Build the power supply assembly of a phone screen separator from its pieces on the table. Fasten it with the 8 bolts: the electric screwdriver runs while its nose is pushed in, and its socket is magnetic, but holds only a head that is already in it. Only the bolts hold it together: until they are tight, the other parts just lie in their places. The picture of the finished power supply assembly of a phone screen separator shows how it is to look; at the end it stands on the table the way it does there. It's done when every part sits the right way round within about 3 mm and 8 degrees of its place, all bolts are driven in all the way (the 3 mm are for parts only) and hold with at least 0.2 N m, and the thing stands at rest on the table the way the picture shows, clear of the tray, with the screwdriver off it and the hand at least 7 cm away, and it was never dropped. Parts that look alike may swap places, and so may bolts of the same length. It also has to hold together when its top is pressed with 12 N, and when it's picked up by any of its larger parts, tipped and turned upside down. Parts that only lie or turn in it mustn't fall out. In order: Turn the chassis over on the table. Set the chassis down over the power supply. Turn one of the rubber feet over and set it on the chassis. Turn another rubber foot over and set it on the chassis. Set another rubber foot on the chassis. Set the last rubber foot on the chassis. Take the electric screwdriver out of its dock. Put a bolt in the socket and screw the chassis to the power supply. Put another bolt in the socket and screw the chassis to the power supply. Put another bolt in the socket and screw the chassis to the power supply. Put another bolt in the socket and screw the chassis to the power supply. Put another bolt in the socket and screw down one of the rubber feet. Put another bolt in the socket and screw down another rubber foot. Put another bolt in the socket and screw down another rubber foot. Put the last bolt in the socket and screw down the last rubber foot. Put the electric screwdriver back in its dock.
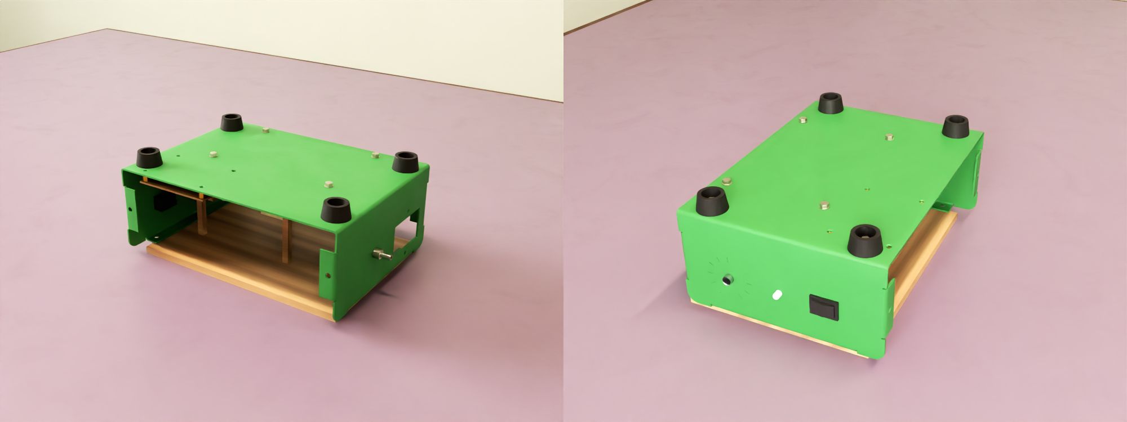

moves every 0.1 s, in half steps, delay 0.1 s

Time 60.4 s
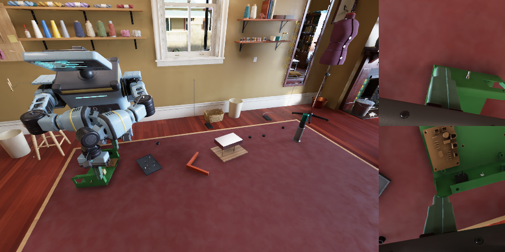C530 R393650446500600507400501494000e317596427 L396649390501600492400500493000e442588456

R453496501496474500500 L505496538504472500500
R448500501496470500500 L503500542504470500500
R447502499496470500500 L502500545505468502500
R449502498496470500500 L503502546507468501500
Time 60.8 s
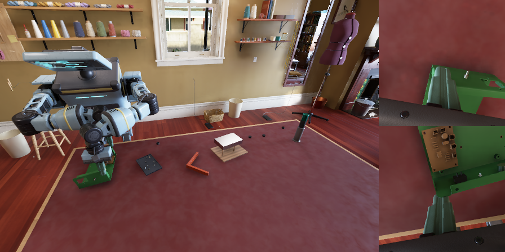C530 R384649449500600507403501474000e312596424 L398649395502600492404500473000e446587458

R450500496496470500500 L501502547507470501500
R451500495496470500500 L497502549505470502500
R452500497496470500500 L496500550505468502500
R454498496496468500500 L495500553505468502500
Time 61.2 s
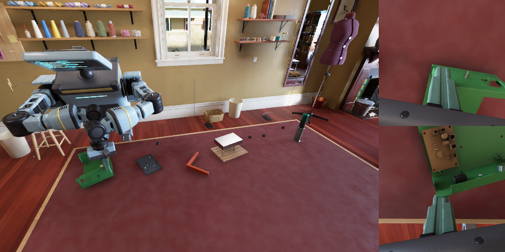C530 R372650452498600506414501449000e301596422 L400649404504600494415500448000e452587461

R458498494496468500500 L494500556504470503500
R462498493497470499500 L492500557504470503500
R465498494496470497500 L490500556505468502500
R466498492496468497500 L488500557506468503500
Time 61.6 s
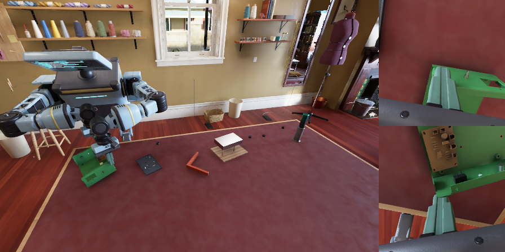C530 R363649454496600506426501432000e295596421 L401649412505600494428500431000e456587464

R465498490496468497500 L488498557505470504500
R468498488496470497500 L486498558504470503500
R468498488496470497500 L485500556504470503500e513494511
R470498487496468497500 L482500558502470504500
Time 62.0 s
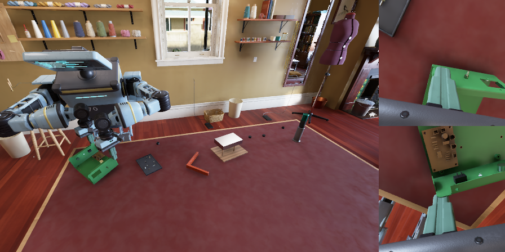C530 R353650454495600504447501415000e286595420 L401649424507600496449500414000e461586468

R473498488496468497500 L481498561502468504500
R478498489498468496500 L478498560503468505500
R481498490498468496500 L476498559503470505500
R483498489498470496500 L473498558502470504500
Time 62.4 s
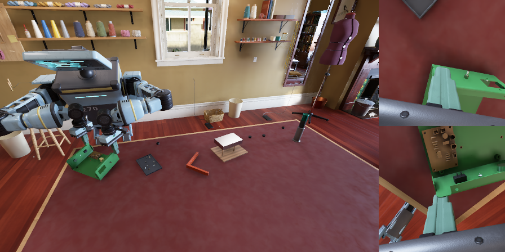C530 R347650453494600503467501406000e280595420 L399649434507600497469499405000e464586470

R484498488498468496500 L472498561502470504500
R488498486497468495500 L472496561503470505500
R491498489497468495500 L469496560503468505500e499498498
R492498490497468495500 L467498560503468505500
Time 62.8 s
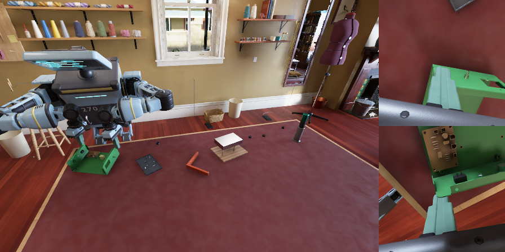C530 R341650452493600502490501400000e274594421 L396649446508600499492499400000e465587471

R493496492497468495500 L464498559501470506500
R496496493500470496500 L464496554501472506500
R502496495500472496500 L464496547500474504500
R505496497499478494500 L469496535500480504500
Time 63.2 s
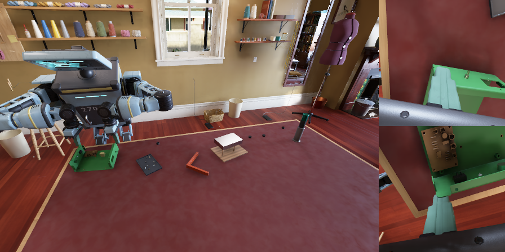C530 R336650450493600500513501401000e269594421 L392649457508600501515500401000e464587470

R511494499499488494500 L476496518499488507500
R515488494500494496500 L482490501
R519478485 L489478483
R523466471 L492466465
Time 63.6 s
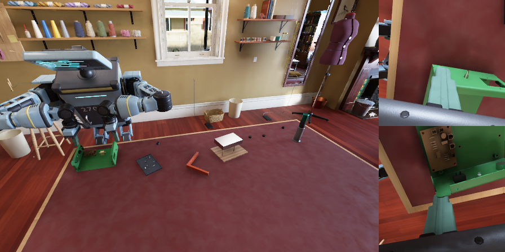C530 R336649448492600499521501402000e268593421 L390648461508600502523500403000e463588469

R524456457 L496458447e496470497
R526452444e497470499 L497458436498500505500
R528452434 L499460428
R531458428 L502464421
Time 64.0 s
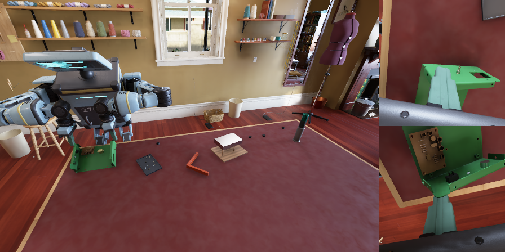C530 R338639438492600499521500402000e267588421 L392639450508600502523500403000e463582469

R531470428 L505474422
R533480423 L506480419
R532490425 L503488418
R532500430 L501496424
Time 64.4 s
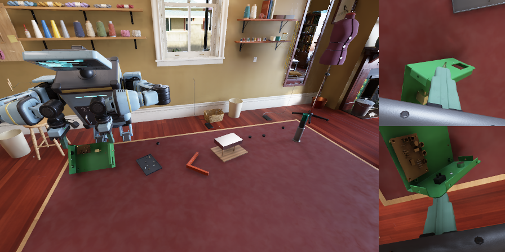C530 R341633422493600499521501402000e268584421 L396633434507600502523501403000e461579468

R531506435 L501502431
R527512446e521500497 L499506441
R526514456 L498508451
R522514465500498496500 L496508459
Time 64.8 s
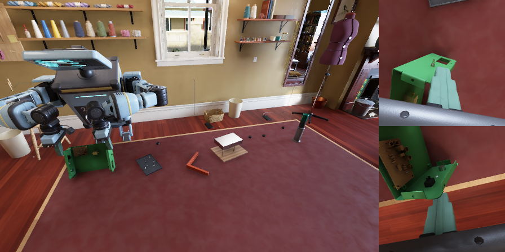C530 R345633407493600499521500402000e273583421 L400634419507600502523500403000e457579465

R520512473 L492506468
R517512481 L490506474
R516510484 L489504476
R516510487 L490504478
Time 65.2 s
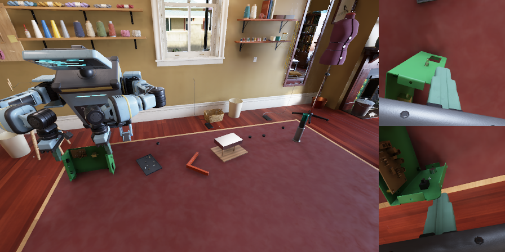C530 R346635401493600499521500402000e275584420 L401635414507600502523501403000e455580463

R516508487 L488504479
R515508490 L488502482
R515506494 L486500487
L487498493
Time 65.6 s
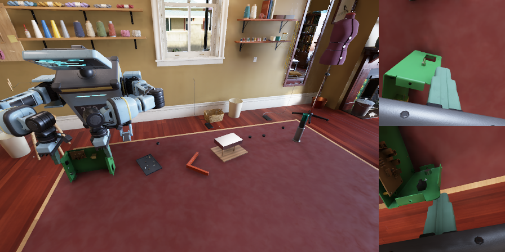C530 R347636398493600499521500402000e276585420 L401636410507600502524500403000e453581462

hold
R514500504
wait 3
R512500505
hold
R509500504 L487496498
R506500503 L490496499
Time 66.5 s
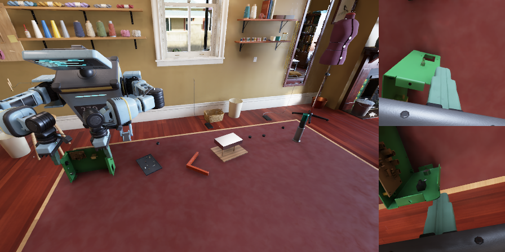C530 R347636398493600499521500402000e277585420 L402637410507600502523500403000e453581462

R504500503 L495496498
R498500501 L500496500
R493500499 L504494503
R489498501 L508494507
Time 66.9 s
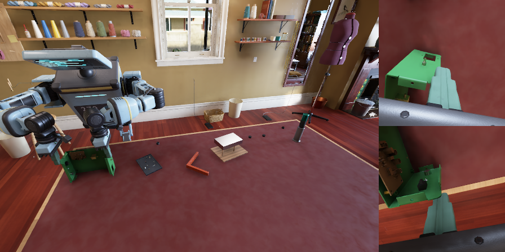C530 R346636398495600499522500402000e275585420 L402636410506600501523500403000e454581463

R490494508501500497500 L507492512499500503500
R492488518502500495500 L502490520498500505500
R492484534503500489500 L493486533497500511500
R492482548505500484500 L488482545497500515500
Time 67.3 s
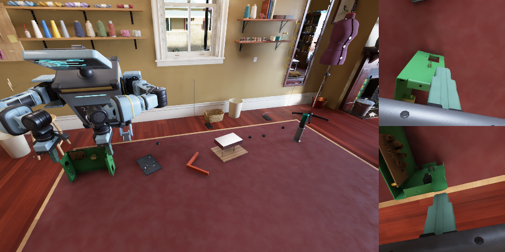C530 R344634401498600500522500402000e272585421 L402634414503600500523500403000e457581465

R491482555505500479500 L484480554497500520500
R493482554505500479500 L482480554495500521500
R493484541504500486500 L486486542497500515500
R496490525504500491500 L491490525500500512500
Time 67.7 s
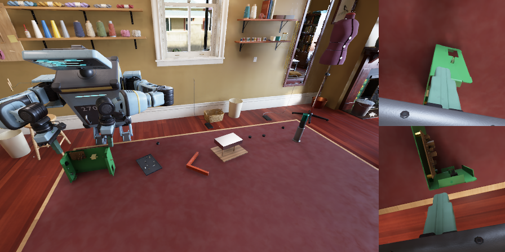C530 R343630412512599502522500402000e262586423 L399630425489599497523499403000e466582472

R500496512 L497496511
hold
hold
hold
hold
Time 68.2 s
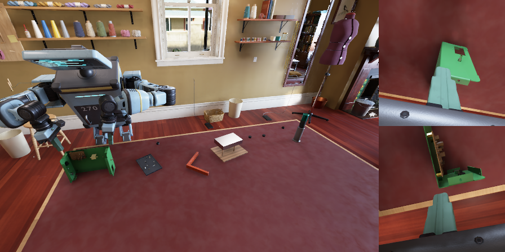C530 R342629414515599504522500402000e259587424 L398629427485599497523500403000e468582475

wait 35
R498500501498500501500 L500500500501500497500
R498502501497500504500 L500502500502500495500
R497502499497500511500 L500504500501500490500
R499504498497502515500 L503506501503502485500
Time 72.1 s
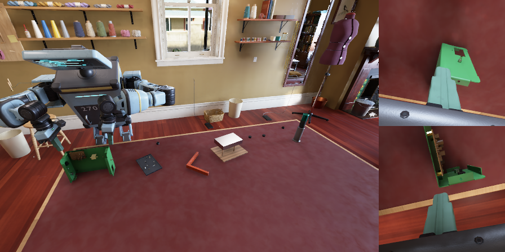C530 R342630414511599502522500402000e260586423 L398629427489599498523500403000e467582473

R500510500496502518500 L504510500506502481500
R498516501495500521500 L504516500505500479500
R499518503495500516500 L502522499502500483500
R501522502497500511500 L500524500501502490500
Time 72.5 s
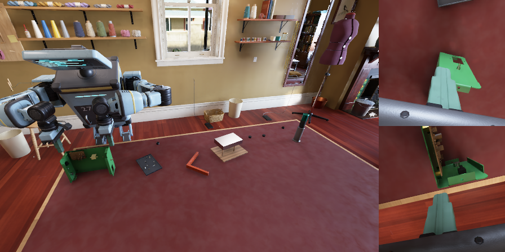C530 R342633414498600499521500402000e267585422 L399633427503600501522500402000e462580469

R501522502 L498522501502500495500
R503518501 L499516498501500497500e495498496
R503510501e502498499 L499510498
hold
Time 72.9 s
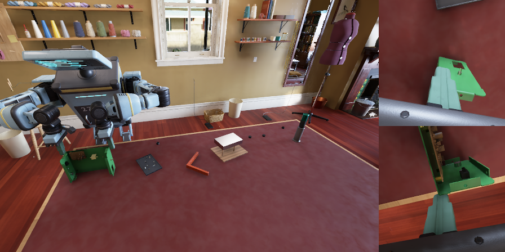C530 R342637415495600499521500402000e268586421 L399636427506600502522500402000e461581468

hold
hold
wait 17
R505500502 L495500498
R511500503 L487500498
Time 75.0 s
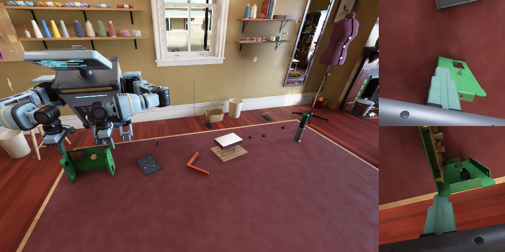C530 R342636415496600499521500402000e268585421 L399636427506600502522500402000e461581468

R513500502 L487500498
R517500502 L485500497
hold
hold
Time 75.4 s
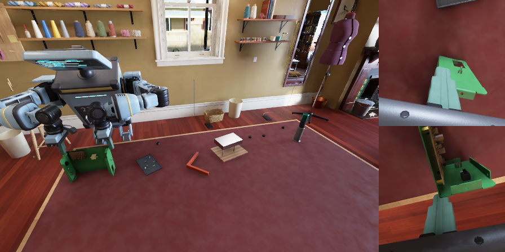C530 R343636415494600499521500402000e270585421 L398636427507600502522500403000e459581467

R515500503 L487500498
hold
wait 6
Re511534499 Le494540494
hold
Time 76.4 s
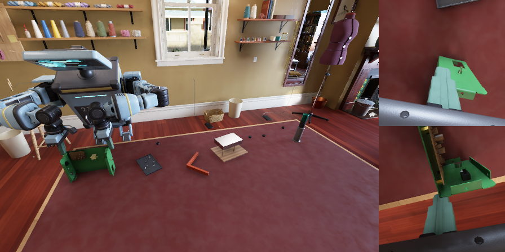C530 R343636415494600498521500402000e270588421 L398636427508600502522500402000e459584467

R516500500 L486500496
R518498492500498496500 L488498486
R521494479 L490496474
R524490461 L494492455
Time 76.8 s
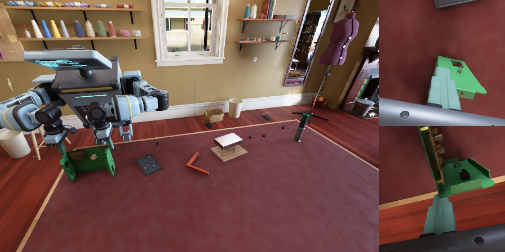C530 R343636414493600498521500402000e270589421 L398636425508600502522500402000e459586466

R529490445 L495490441
R530494433 L498494430
R531500428 L501498424
R531508424 L502506421
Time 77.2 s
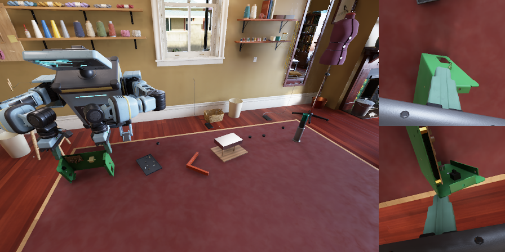C530 R347633399494600499521500402000e276587420 L402633411507600502523501403000e453584462

R529516425 L502514421
R530526426 L502520421
R529532432 L501526424
R527540437 L501536427
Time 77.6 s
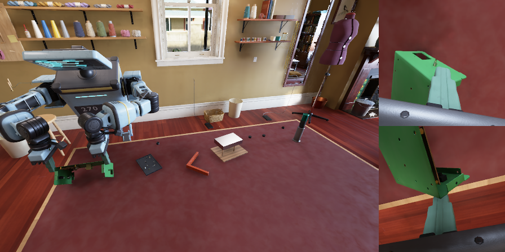C530 R351637382494600499521500402000e286588420 L405637394507600503523501403000e444586457

R527546442 L499544432
R525550454 L497548445
R523548467 L493546458
R517544481 L490542474
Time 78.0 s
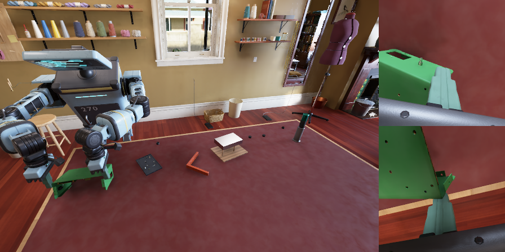C530 R353645371494600499520500402000e295591420 L408645383507600502523501403000e435589453

R513536491 L486534483
R512530498 L485528490
R513526499 L487524493
R514522501 L488520495
